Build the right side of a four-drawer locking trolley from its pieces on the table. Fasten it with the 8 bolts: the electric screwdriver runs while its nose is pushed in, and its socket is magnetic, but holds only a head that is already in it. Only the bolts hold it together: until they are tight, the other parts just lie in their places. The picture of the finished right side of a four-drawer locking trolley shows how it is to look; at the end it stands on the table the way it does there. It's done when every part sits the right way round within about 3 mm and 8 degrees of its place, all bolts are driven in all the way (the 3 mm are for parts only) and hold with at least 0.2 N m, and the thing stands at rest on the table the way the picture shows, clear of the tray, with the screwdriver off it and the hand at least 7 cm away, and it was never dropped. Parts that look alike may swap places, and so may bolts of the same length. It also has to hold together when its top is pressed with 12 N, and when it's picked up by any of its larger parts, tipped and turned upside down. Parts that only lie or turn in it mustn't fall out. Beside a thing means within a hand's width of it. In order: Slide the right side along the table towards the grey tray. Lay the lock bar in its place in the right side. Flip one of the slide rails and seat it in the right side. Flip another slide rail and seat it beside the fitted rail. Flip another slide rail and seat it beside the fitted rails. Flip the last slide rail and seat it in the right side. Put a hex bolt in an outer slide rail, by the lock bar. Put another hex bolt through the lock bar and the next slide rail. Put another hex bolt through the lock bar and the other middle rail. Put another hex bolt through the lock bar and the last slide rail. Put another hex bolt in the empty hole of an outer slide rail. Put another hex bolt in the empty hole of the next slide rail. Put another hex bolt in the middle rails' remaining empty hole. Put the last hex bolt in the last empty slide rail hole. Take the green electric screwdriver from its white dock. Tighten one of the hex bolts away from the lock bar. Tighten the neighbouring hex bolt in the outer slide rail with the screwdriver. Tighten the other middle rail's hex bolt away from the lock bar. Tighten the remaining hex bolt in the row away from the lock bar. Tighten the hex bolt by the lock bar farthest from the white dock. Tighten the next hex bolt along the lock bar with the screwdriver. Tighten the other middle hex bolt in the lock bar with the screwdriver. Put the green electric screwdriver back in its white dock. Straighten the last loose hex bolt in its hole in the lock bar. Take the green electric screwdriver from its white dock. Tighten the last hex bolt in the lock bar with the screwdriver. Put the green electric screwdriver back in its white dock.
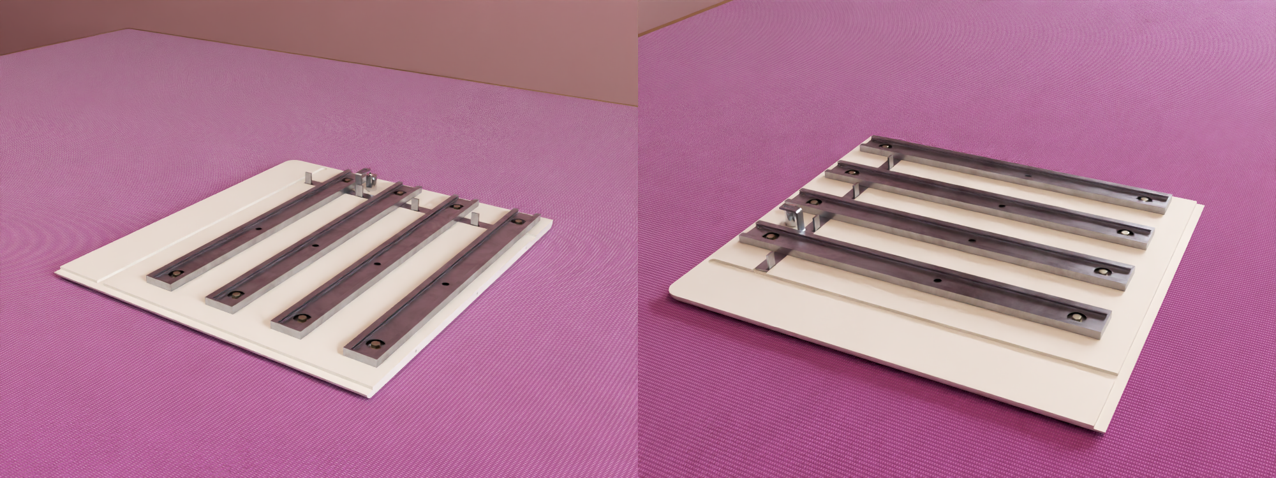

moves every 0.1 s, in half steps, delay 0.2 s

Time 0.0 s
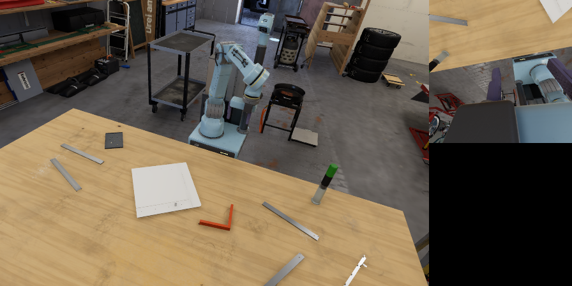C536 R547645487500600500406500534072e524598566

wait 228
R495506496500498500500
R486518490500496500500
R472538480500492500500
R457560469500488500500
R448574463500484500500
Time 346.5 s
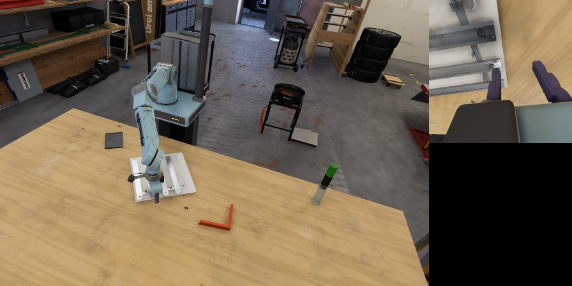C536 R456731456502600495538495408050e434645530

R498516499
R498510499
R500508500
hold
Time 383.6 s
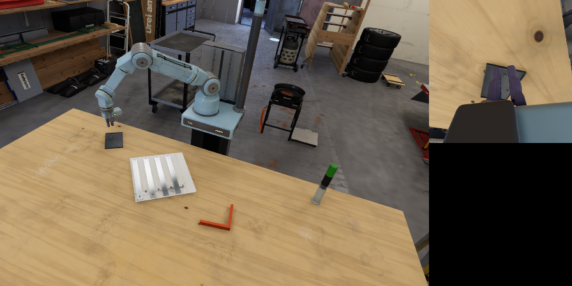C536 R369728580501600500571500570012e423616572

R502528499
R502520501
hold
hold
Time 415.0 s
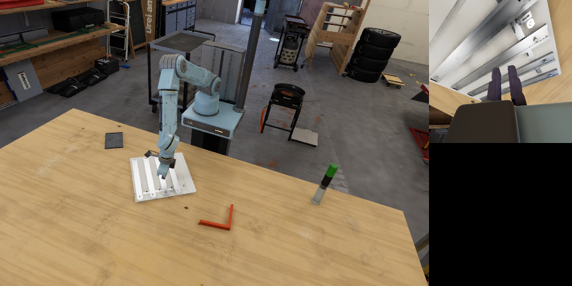C536 R459726485493600501478500402012e462607531

R414502555500558500500
R414502555501558498500
R412502554499558498500
R414504555498558499500
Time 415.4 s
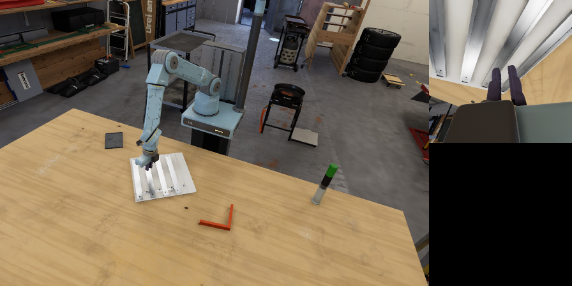C536 R442726495495600504442500418012e454607537

R416504557500558500500
R411502558500560500500
R412502556498560499500
R412500556498560499500
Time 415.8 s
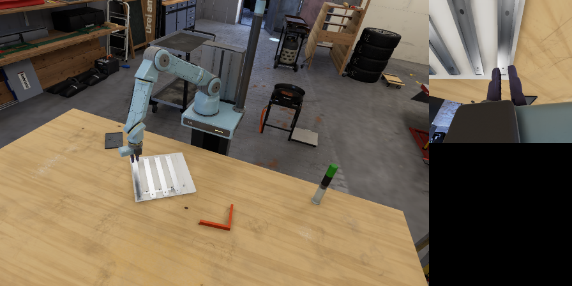C536 R420727509498600505410500456012e442608547

R414500555498558499500
R415500553498558499500
R410500554499560502500
R413502553499558502500
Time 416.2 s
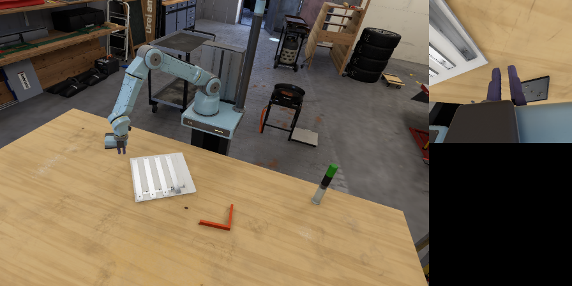C536 R403727520500600504400500495012e435610554

R413502553498558499500
R410502556498558499500
R410502556499558502500
R410504554499558502500
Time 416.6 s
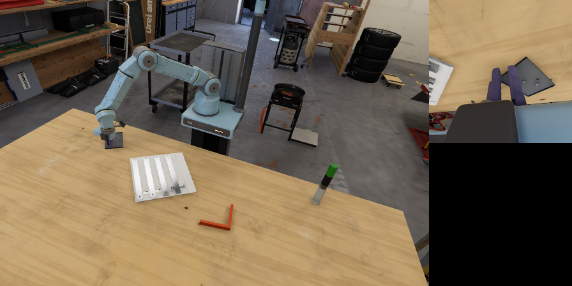C536 R381727534502600502411501545012e426617564

R410504554499560502500
R407504557499560502500
R412504554499558502500
R416506556499556502500
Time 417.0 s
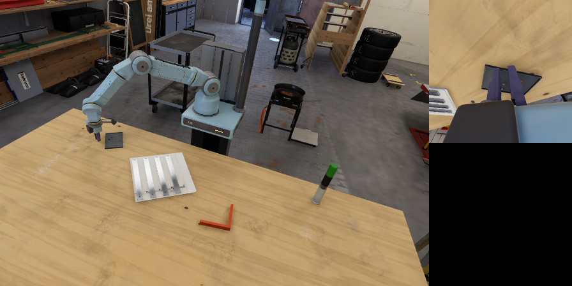C536 R361728546501600501439500579012e419627569

R434504544499544502500
R450502532499534502500
R472500517499520502500
R490502507
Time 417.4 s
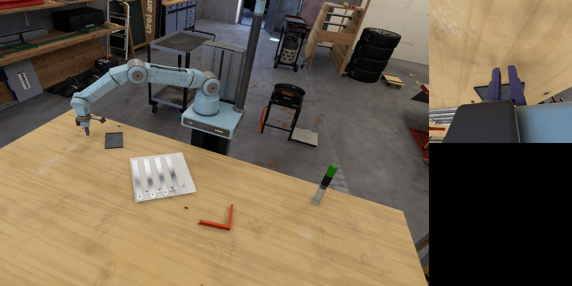C536 R345729556501600500473500596012e414640574

R498500501
hold
R501500498500500500500
B500501500
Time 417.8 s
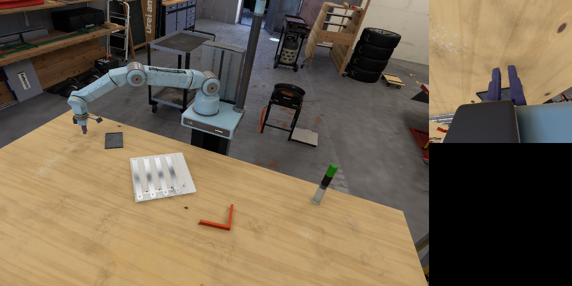C536 R342729558500600500479500598012e413641575

B500509500
B500523500
B500538500
B500549500
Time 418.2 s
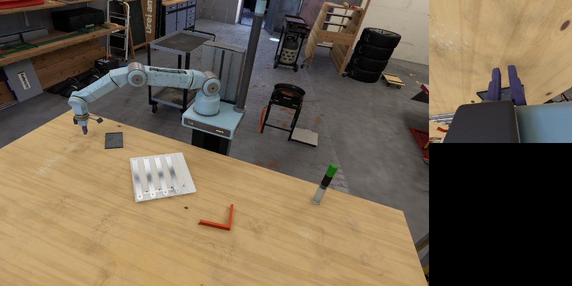C536 R346729556500600500479500598012e418641574

B500554500
B500552500
B500546500
R498500501 B500536499
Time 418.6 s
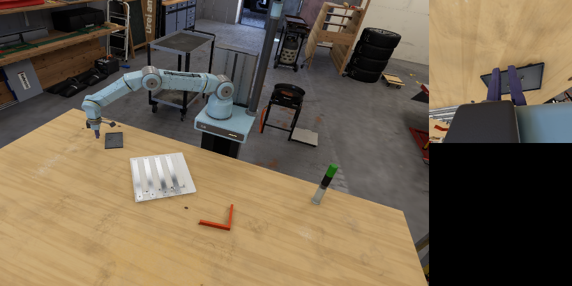C536 R368729548500600500479500598012e439641566

B500522499
hold
hold
hold
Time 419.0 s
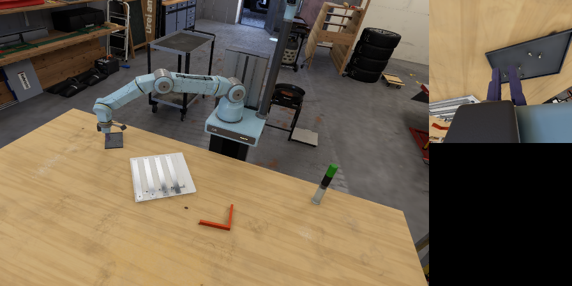C536 R378729545500600500479500598012e449641562

hold
hold
hold
hold
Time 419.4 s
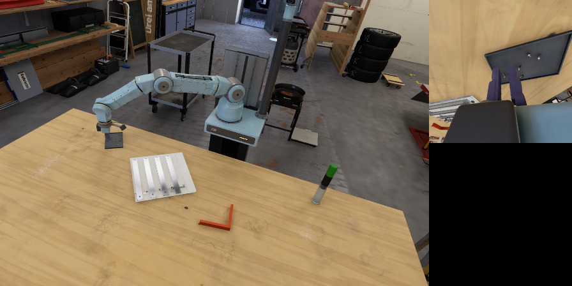C536 R377729545500600500479500598012e448641563

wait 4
R501508498
R502518499
R502524499
R502524499
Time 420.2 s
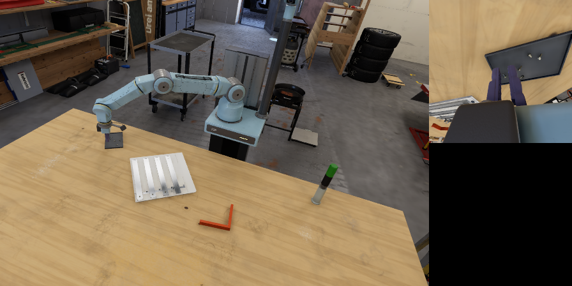C536 R378731545500600500479500598012e448642562

R501514498
hold
R500500500
hold
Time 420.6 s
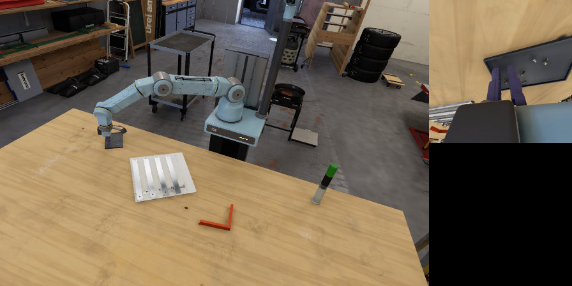C536 R378734545500600500479500598012e448645562

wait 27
R502500501500498500500
R512500503499492504500
R521500506497484510500
R529498506497476512500
R534500505496472513500
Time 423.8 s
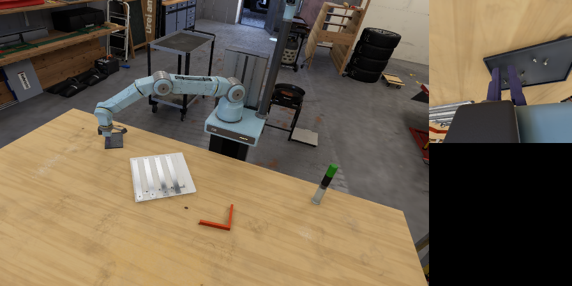C536 R379734545499600500476500597012e448642562

R534500505494472515500
R533500507494474513500
R529502506495476511500
R524504503493482509500
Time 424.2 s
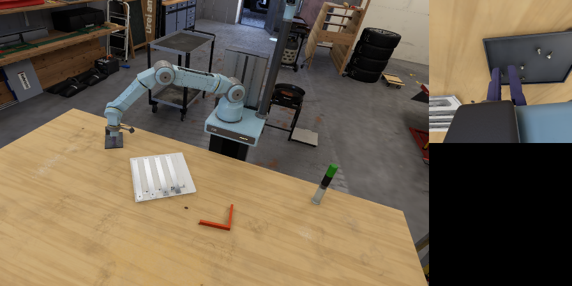C536 R386734546489599495458500591012e450629565

R513508504496490505500
R503512503
R500516500
R500510500
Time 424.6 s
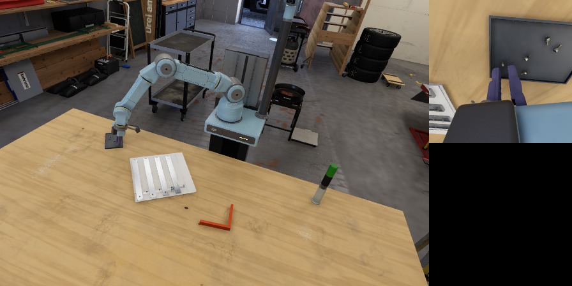C536 R391735548483598490446500584012e451624569

R500504500
hold
hold
hold
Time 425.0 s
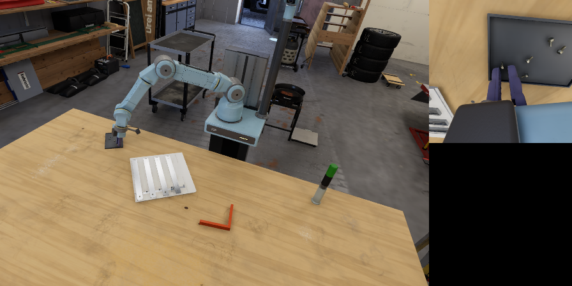C536 R391737548484598490446500584012e450625569

hold
R500502500
R500504500
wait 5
R501504498500500500494
R501504498500500500494
R500504500500500500488
R500504500
hold
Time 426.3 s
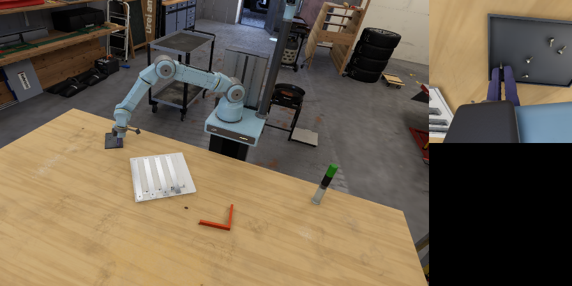C536 R391737548483598490446500584006e450625569

hold
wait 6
R500492500
R501476498
R506454493501494498500
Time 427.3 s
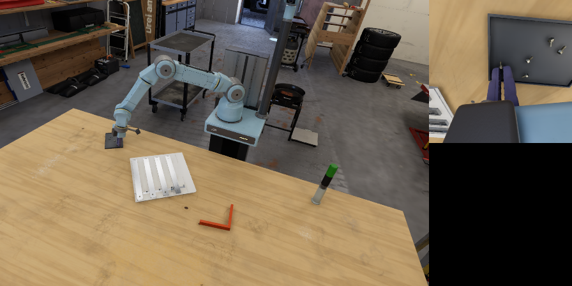C536 R391737548483598490446500584005e450625569

R514442487504486495500
R532452476507472490500
R554476461513456485500
R569492455519444484500
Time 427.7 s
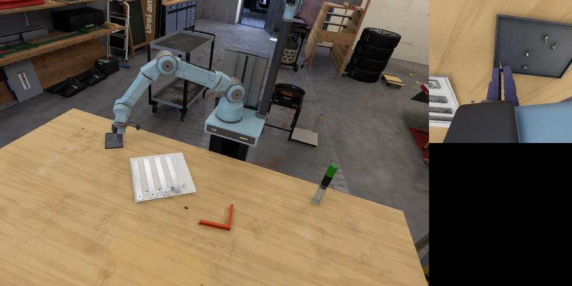C536 R393727545487599490439500580005e454617569

R574496450521440483500
R572498449523440486500
R571500447524438488500
R569498446527438493500
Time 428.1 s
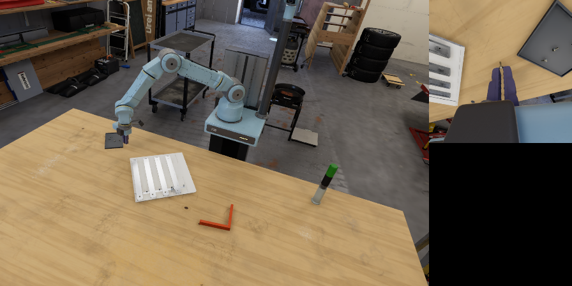C536 R406725537499600500415499553005e457614562

R566498448526440495500
R567496446528440497500
R563496447527440501500
R565496445528438506500
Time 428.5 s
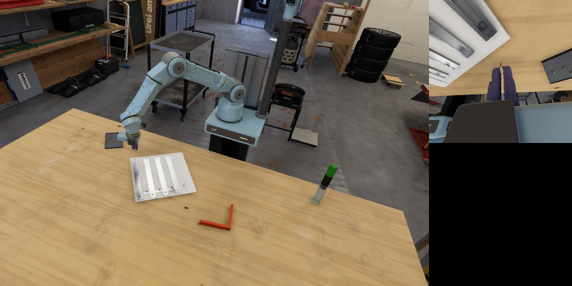C536 R423724524501598522400500503005e468613542

R565498445527438507500
R563498445524438511500
R561498446523440515500
R561496444520440516500
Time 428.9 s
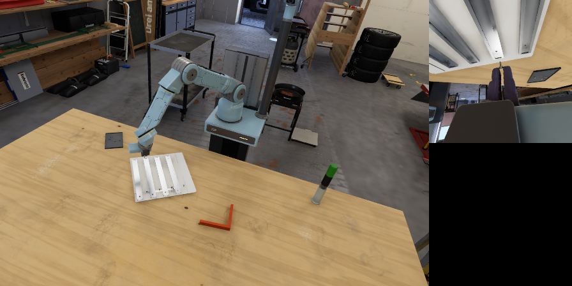C536 R437724512482591537410500457005e485612525

R560494440520438518500
R560492440517438521500
R560494442514440523500
R562496440512440524500
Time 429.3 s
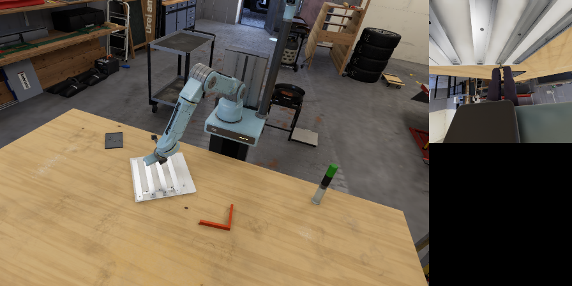C536 R450722499453581535439500421005e508612511

R561496436510440525500e632522460
R562496434505440526500
R560498442502444523500
R554500447500448523500
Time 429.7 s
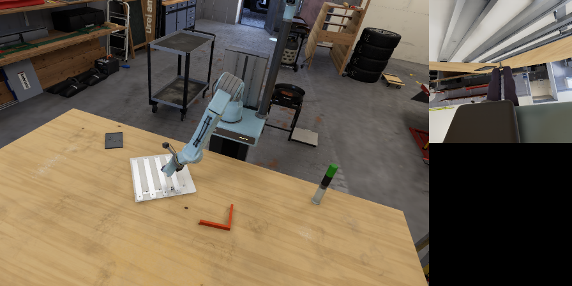C536 R464721486427567514481500402005e537616501

R551502450500452523500
R544506454497458520500e576540494
R532518465496468513500
R520530479498480508500
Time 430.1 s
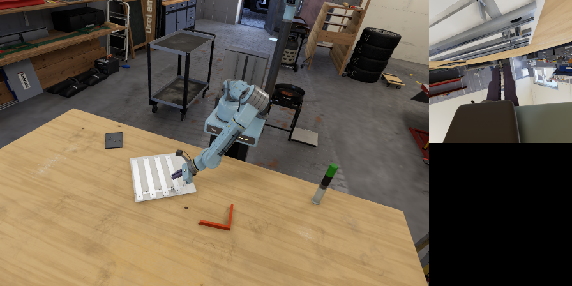C536 R475721475418556487516500401005e556623499

R510536488499490504500
R504532495
R501520498
hold
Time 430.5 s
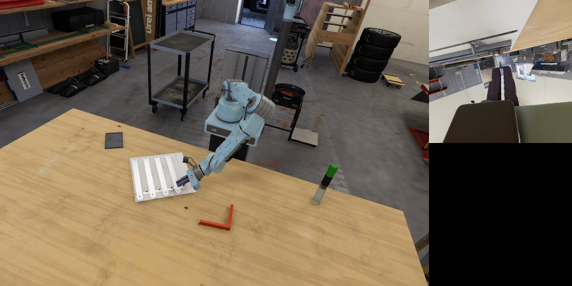C536 R480728470418549472532500405005e562633497

R500500500
hold
hold
R500500500
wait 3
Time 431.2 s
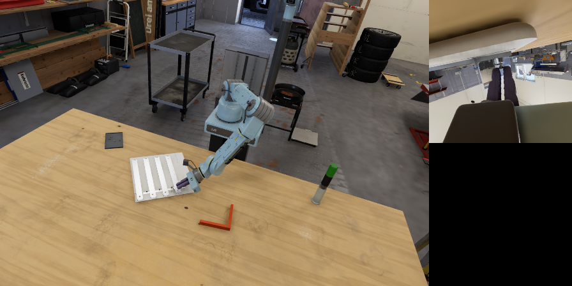C536 R480730470418549472532500405005e561634497

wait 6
R500502500
R500508500
R500516500
R500516500
R500510500
R500506500
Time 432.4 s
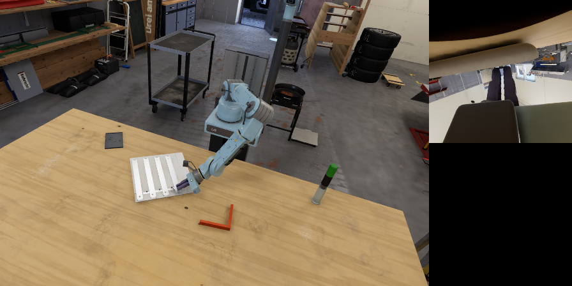C536 R480732470418549472532500405005e561636496

R500504500
R500502500
hold
hold
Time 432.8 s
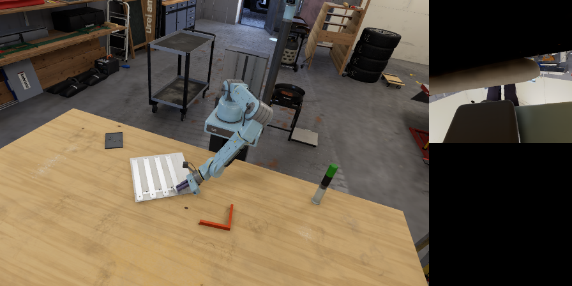C536 R480733470418549472532500405005e561637496

hold
hold
R500504500
R500508500
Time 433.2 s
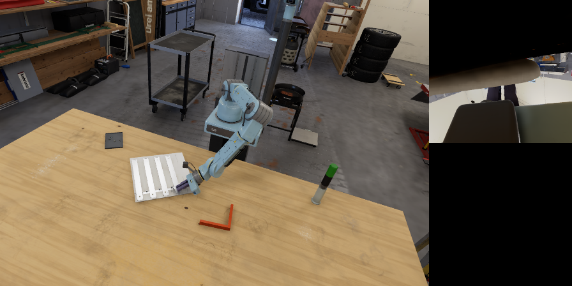C536 R480733470418549472532500405005e561637496

R500508500
R497506497
hold
R499504496
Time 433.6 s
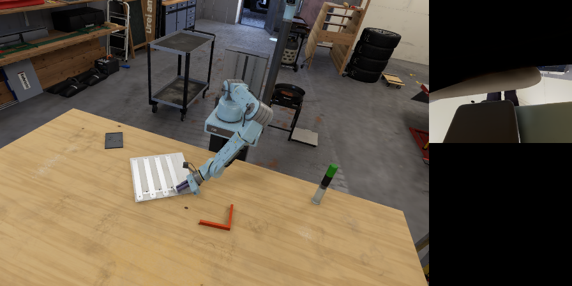C536 R480734470417549472532500405005e561638496

hold
R501502496
R503502497
R502502499
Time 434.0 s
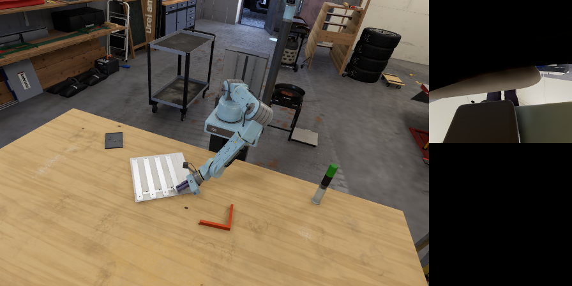C536 R480734470417549472532500405005e561637496

R502504501
R501504502
R501502502
R499502502
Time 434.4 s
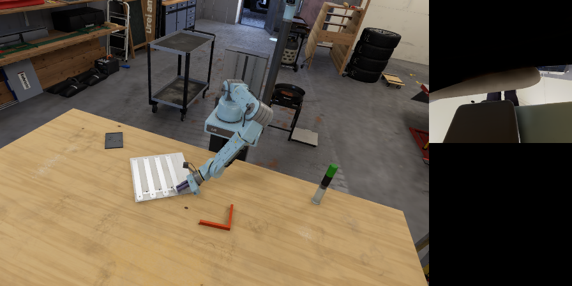C536 R480734470417549472532500405005e561638496

R499504502
R498504501
hold
R498502499
R499502498
R499504498
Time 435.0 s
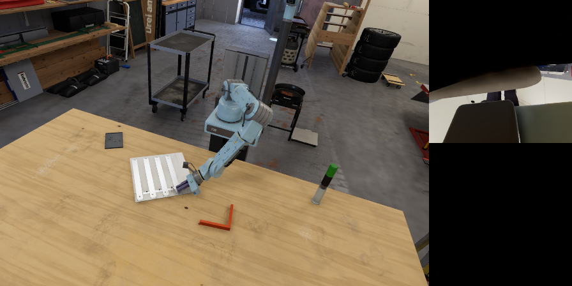C536 R480734470418549472532500405005e561637496

hold
R501502496
R501502498
hold
R500502500
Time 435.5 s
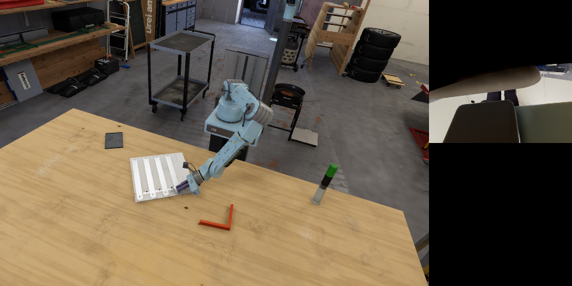C536 R480734470417549472532500405005e561637496

hold
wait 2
Re443474497
hold
hold
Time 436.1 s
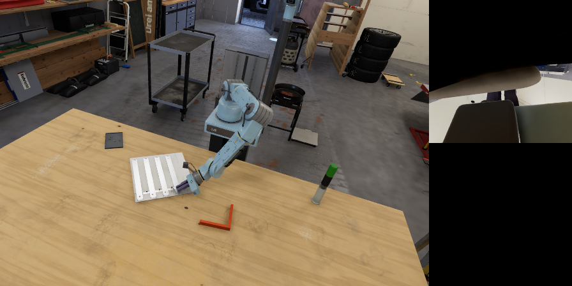C536 R480733470417548472532500405005e556635495

hold
hold
R500502500500500500514
R500502500500500500503
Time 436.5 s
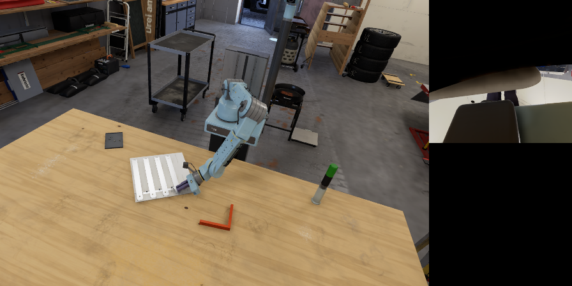C536 R480734470417549472532500405005e554634495

hold
hold
hold
hold
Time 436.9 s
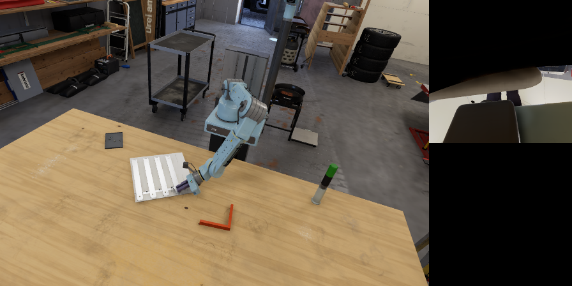C536 R480734470417549472532500405008e554634495

hold
hold
hold
R500502500500500500504
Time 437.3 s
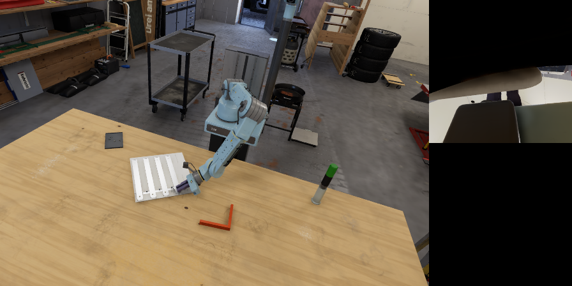C536 R480734470417549472532500405008e554634495

R500498500
R499494502
R499488504
R499486502
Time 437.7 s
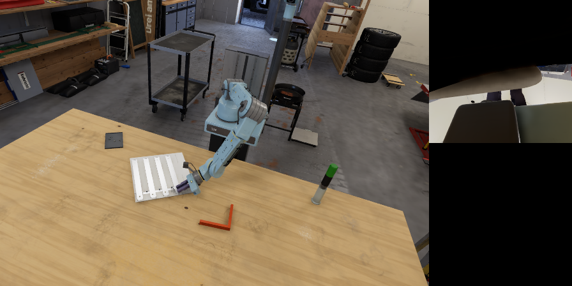C536 R480733470417549472532500405012e554634495

R504488501502500492500
R510494501505500483500
R516494502510500472500
R524492504513500462500
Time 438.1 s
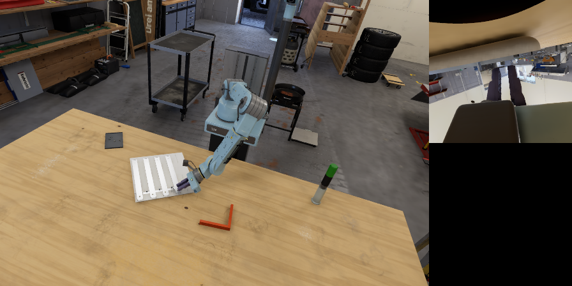C536 R481731470419552472532500405012e553630496

R526490505512500464500
R520492503510500472500
R512498501505500483500
R504500501502500492500
